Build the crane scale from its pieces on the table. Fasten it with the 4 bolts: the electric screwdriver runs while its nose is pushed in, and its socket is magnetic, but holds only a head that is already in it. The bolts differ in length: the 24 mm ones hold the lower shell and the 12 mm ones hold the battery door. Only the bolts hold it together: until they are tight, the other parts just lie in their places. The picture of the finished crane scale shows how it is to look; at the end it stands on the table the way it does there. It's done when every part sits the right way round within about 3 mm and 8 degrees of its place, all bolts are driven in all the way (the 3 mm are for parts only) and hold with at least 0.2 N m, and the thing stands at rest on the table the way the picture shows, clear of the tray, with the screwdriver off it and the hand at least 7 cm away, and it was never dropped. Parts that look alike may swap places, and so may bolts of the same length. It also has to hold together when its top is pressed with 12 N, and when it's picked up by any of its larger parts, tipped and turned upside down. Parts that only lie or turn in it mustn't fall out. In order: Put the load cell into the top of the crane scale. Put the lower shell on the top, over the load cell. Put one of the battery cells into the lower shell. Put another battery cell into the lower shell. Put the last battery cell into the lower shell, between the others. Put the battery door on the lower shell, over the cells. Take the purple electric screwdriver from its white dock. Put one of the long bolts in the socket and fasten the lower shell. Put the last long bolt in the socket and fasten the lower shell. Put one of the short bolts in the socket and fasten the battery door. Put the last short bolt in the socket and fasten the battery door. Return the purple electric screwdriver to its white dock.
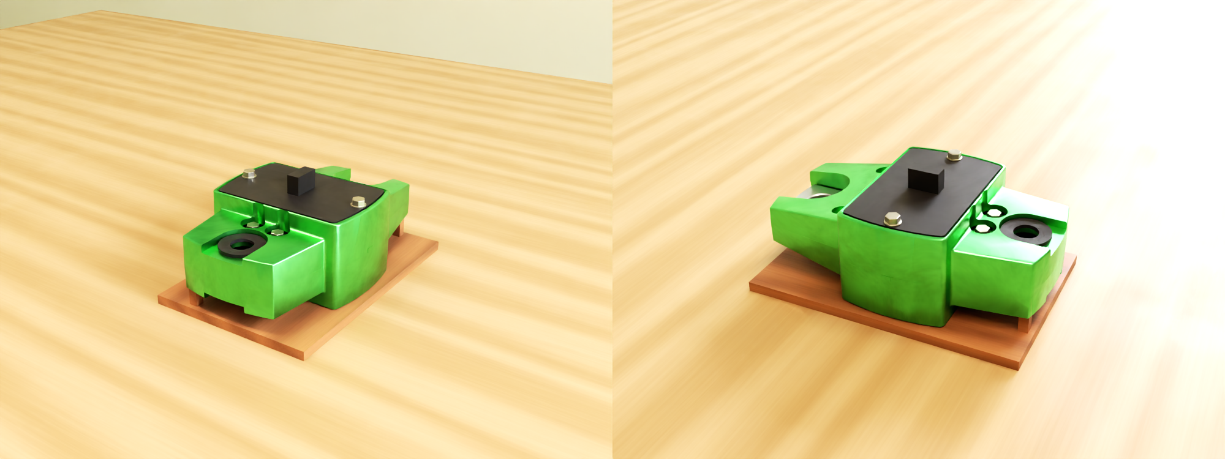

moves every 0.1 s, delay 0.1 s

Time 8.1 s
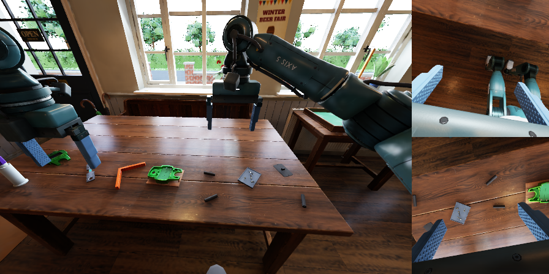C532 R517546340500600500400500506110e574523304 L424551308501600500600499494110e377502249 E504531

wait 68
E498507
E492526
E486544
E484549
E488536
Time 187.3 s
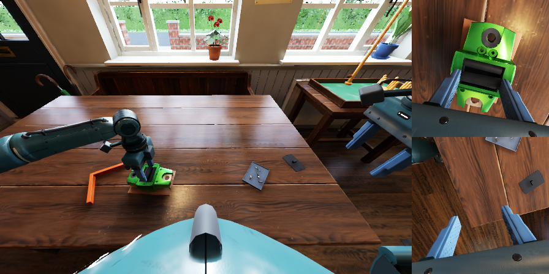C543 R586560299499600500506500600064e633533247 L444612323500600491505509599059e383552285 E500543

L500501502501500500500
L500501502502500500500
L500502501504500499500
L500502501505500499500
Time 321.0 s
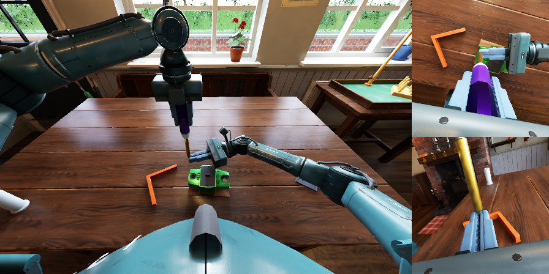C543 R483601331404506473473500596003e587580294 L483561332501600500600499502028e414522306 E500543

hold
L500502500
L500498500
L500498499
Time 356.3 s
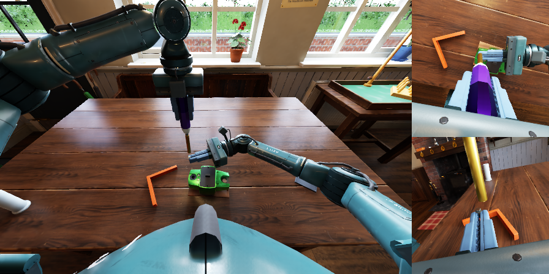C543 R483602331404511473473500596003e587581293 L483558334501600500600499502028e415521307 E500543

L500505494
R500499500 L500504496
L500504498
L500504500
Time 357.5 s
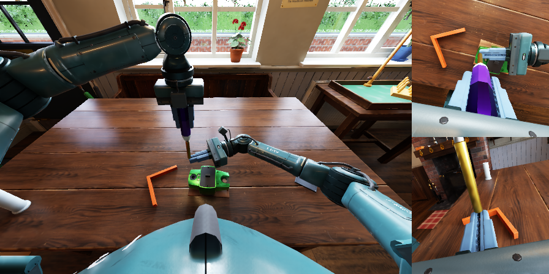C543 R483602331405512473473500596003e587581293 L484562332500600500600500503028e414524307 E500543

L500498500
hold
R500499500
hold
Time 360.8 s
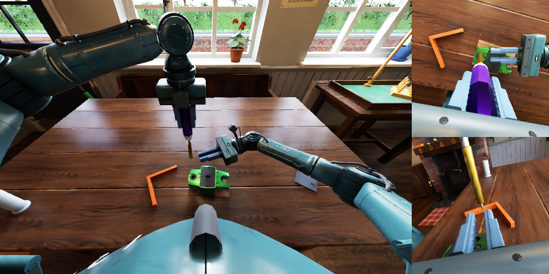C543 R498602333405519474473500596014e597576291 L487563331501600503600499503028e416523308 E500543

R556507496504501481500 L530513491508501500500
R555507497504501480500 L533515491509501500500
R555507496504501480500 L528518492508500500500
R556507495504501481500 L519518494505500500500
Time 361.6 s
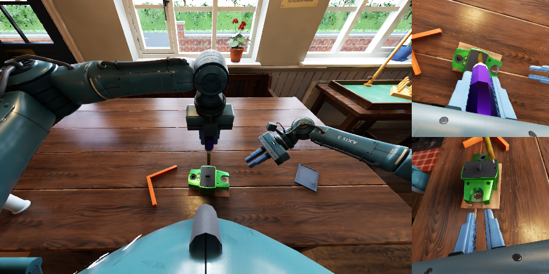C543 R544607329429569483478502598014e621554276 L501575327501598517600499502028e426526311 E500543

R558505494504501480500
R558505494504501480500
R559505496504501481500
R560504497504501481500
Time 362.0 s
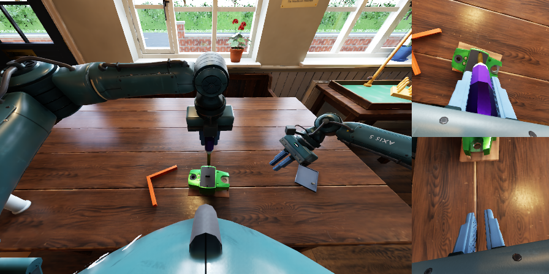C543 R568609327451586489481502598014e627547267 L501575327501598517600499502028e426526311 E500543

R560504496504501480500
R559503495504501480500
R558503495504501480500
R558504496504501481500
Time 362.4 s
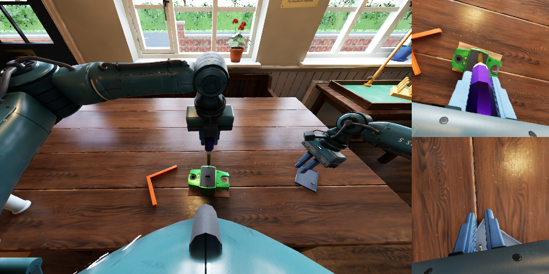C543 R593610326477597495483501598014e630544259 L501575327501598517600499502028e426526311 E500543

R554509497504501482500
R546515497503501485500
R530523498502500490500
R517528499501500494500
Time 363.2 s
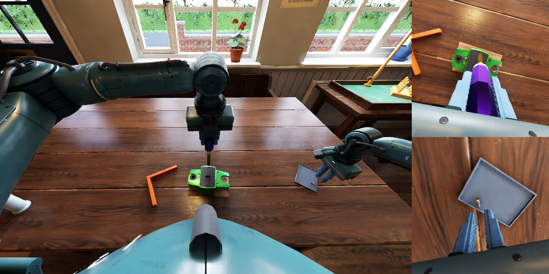C543 R613624324499600500484500599014e631545256 L501575327501598517600499502028e426526311 E500543

hold
hold
hold
hold
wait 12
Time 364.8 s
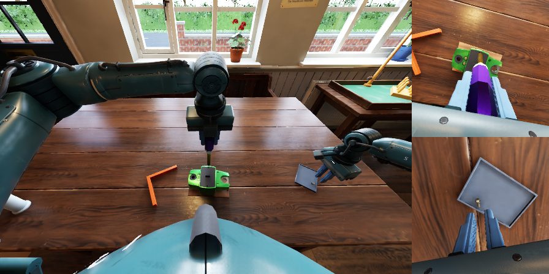C543 R614624324499600500484500599014e631545255 L501575327501598517600499502028e426526311 E500543

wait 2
L500500500
L500502501
L499503502
L499503502
L499503502
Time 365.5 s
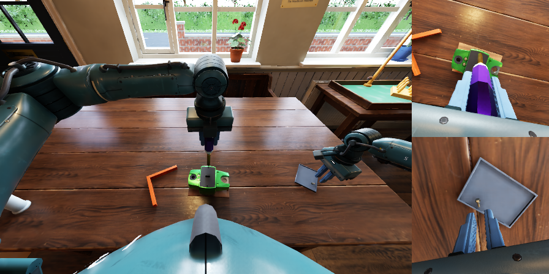C543 R614624324499600500484500599014e631545255 L501576327501598517600499502028e426527311 E500543

L500503501
L500503501
L500503500
L500503500
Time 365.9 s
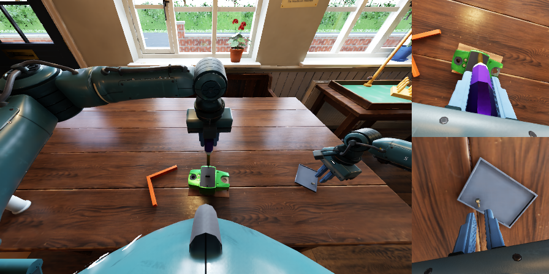C543 R614624324499600500484500599014e631545255 L501578328501598517600499502028e426528311 E500543

L500503500
L500503500
L500503500
L500499500
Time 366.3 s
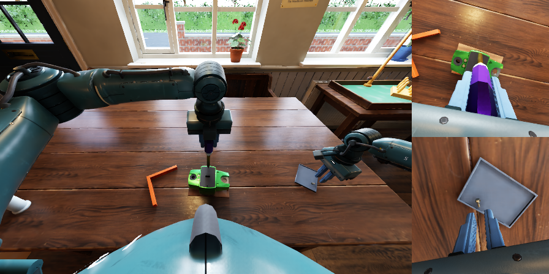C543 R614624324499600500484500599014e631545256 L501579328501598518600499502028e426528312 E500543

hold
hold
hold
hold
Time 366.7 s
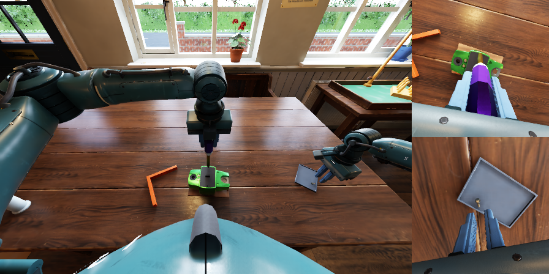C543 R614624324499600500484500599014e631545255 L501579328501598517600499502028e426528311 E500543

hold
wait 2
L500500500
L500500499
L499500498
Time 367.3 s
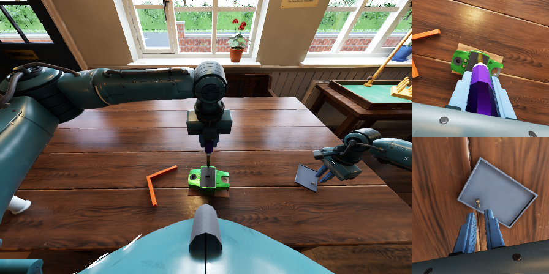C543 R614624324499600500484500599014e631545256 L501579328501598517600499502028e426528311 E500543

L499500498
L500501498
hold
L500501498
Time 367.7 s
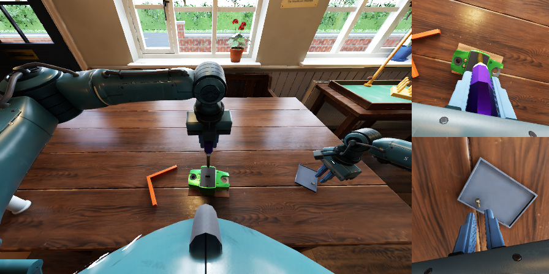C543 R614624324499600500484500599014e631545256 L501579327501598518600499502028e426528311 E500543

L500500500498500501500
L500500504495500500500
L500498508494500500500
L500498510493500500500
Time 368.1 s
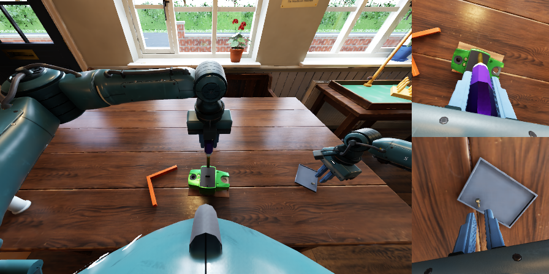C543 R613624324499600500484500599014e631545255 L501579328501599514600499502028e426529311 E500543

L501498510493500500500
L501499510493500500500
L500499509494500500500
L500499507495500500500
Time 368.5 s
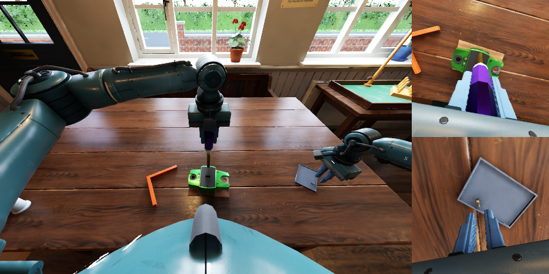C543 R614624324499600500484500599014e631545255 L501579333501600504600499502028e428530312 E500543

L500499504497500500500
L500499502
hold
hold
hold
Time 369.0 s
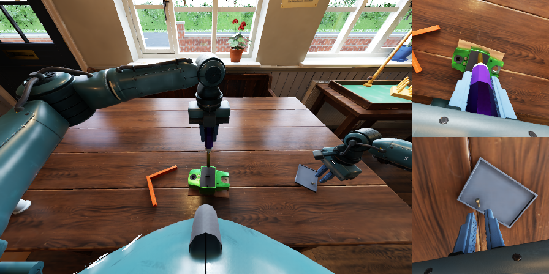C543 R614624324499600500484500599014e631545255 L501579334501600500600499502028e429531312 E500543

hold
L500501500
L500503500
L500505500
L500505500
L500506500
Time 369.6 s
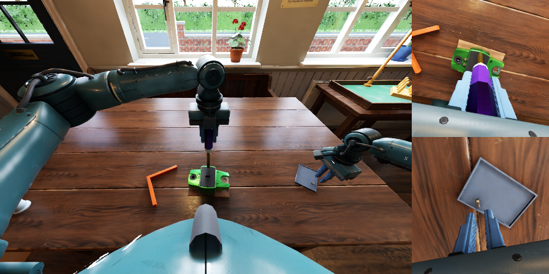C543 R614624324499600500484500599014e631545256 L501580334501600500600499502028e429532312 E500543

hold
hold
L500504500
L500505500
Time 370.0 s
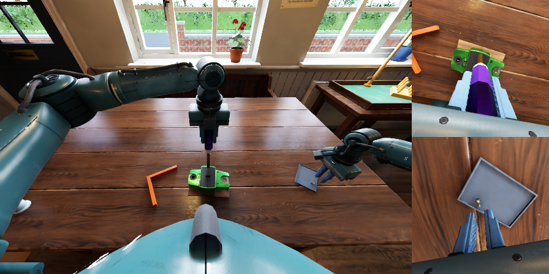C543 R614624324499600500484500599014e631545256 L501581334501600500600499502028e429532313 E500543

hold
hold
hold
hold
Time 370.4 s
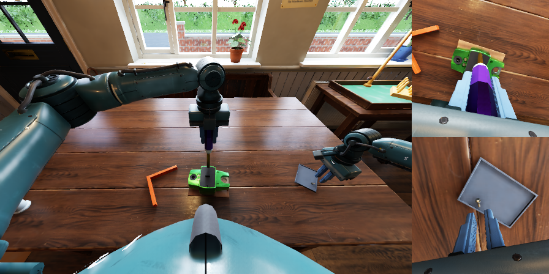C543 R614624324499600500484500599014e631545256 L501581334501600500600499502028e429532313 E500543

L500505500
hold
hold
L500505500
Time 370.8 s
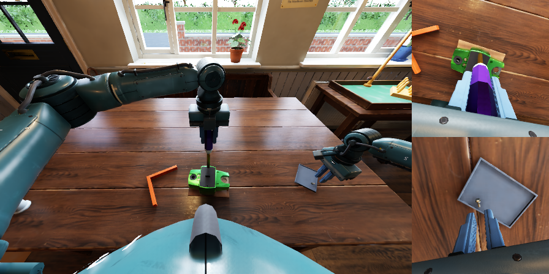C543 R614624325499600500484500599014e631545256 L501581334501600500600499502028e429532313 E500543

hold
hold
L500505500
hold
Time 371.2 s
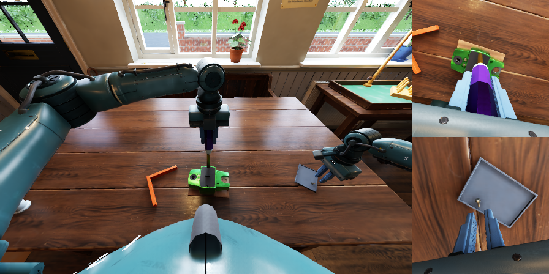C543 R614624325499600500484500599014e631545256 L501581334501600500600499502028e429532313 E500543

hold
L500505500
hold
L500505500
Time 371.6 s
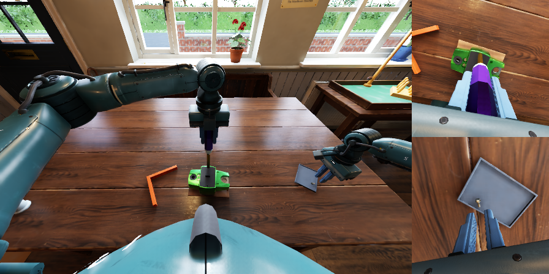C543 R614624325499600500484500599014e631545256 L501581334501600500600499502028e429532313 E500543

hold
L500505500
hold
L500505500
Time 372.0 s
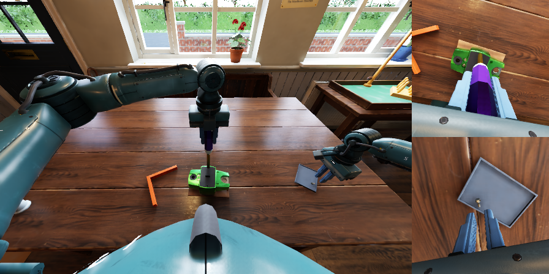C543 R614624325499600500484500599014e631545256 L501582334501600500600499502028e429532313 E500543

hold
L500505500
hold
L500505500
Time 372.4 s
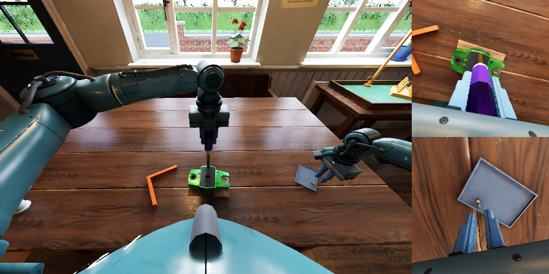C543 R614624324499600500484500599014e631545256 L501582334501600500600499502028e429533313 E500543

hold
L500505500
hold
L500505500
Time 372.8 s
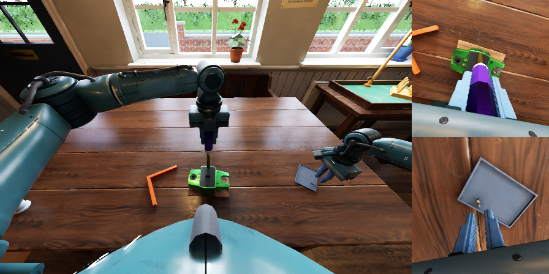C543 R614624325499600500484500599014e631545256 L501582334501600500600499502028e429533313 E500543

hold
L500506500
L500505500
Le514573498
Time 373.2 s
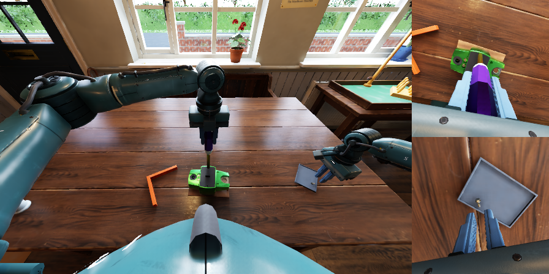C543 R614624325499600500484500599014e631545256 L501582334501600500600499503028e429533313 E500543

L500504500
L498502501
L498500501e497503499
L499500500
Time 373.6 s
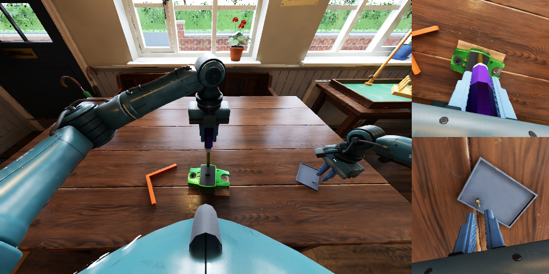C543 R614621324499600500484500599014e631545255 L501579334501600500600499502028e433548313 E500543

L500499500e497490501
L500499500
L499497500e497489500
L499495500
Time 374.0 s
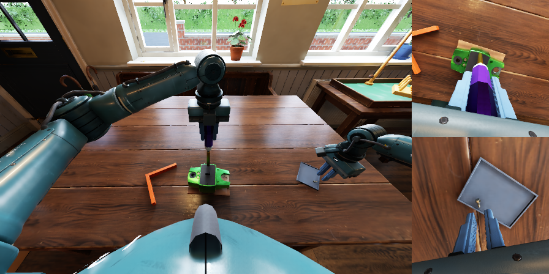C543 R613621324499600500484500599014e631544255 L501578334501600500600499502028e431543313 E500543

L499493500e498486500
Re500504499 L500492499
L501485500e499482500
Re501504499 L501483500e499477500
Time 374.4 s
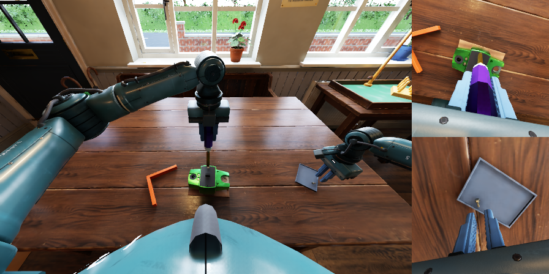C543 R613623324499600500484500599014e631545255 L501577334501600500600499502028e431541313 E500543

L501481500e499473499
L500488500e499483498
Re500498500 L500489501
L499495500
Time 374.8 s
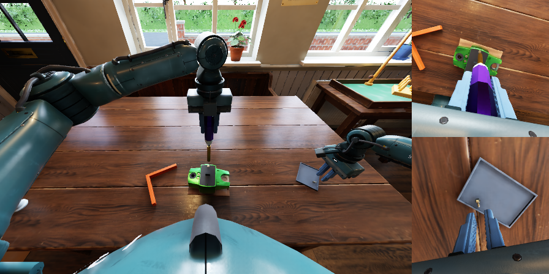C543 R613621324499600500484500599014e631545255 L501569334501600500600499502028e431530312 E500543

hold
hold
hold
hold
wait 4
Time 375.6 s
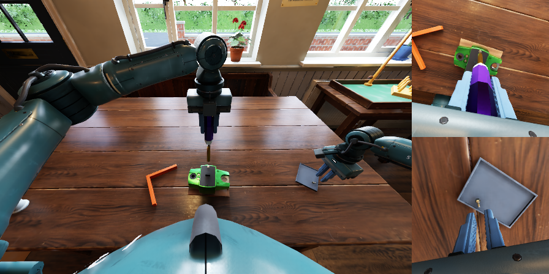C543 R614622324499600500484500599014e631545255 L501570334501600500600499502028e431530312 E500543

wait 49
R498503499
R496508499500501500500
R495512499
R495514499
R497513499
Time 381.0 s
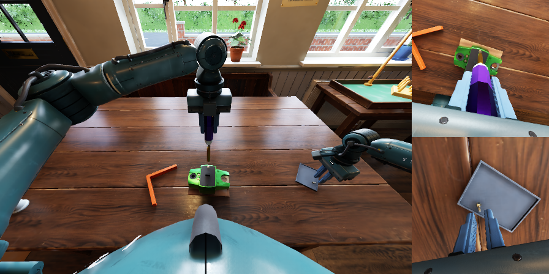C543 R612625324499600500485500599014e631546256 L501570334501600500600499502028e431530312 E500543

R498511499
R500507500
hold
hold
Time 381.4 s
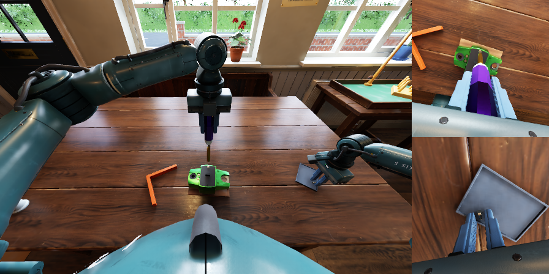C543 R611630324499600499485500599014e631547257 L501570334501600500600499502028e431530312 E500543

R499499500500501500494
hold
hold
R500500500501500500497
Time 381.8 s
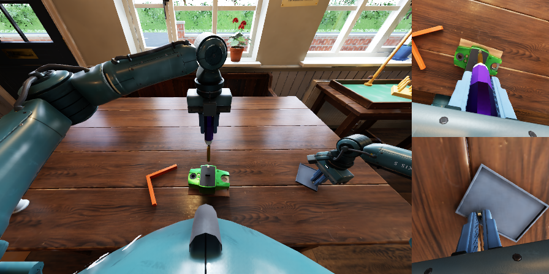C543 R611630324500600499486500599009e631547257 L501570334501600500600499502028e431530312 E500543

hold
hold
hold
R499500501
R497500503
